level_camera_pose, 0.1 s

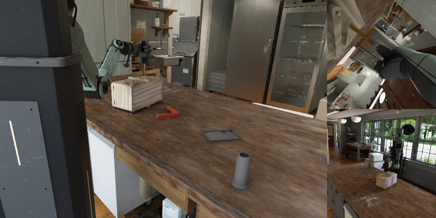R -47 110 1395, 99 5 12, -13 6 99, 0, tips 44 76 123, 27 50 77, 7 49 78, -13 45 71. Base. Camera 425, 1 32 95, 100 -2 0
R488527599599505512487506599000t500500500i500500500m500500500r500500500 B500500500

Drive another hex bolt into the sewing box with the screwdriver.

R488528599599504512488506599000t499502499i501507493m501503497r499501498
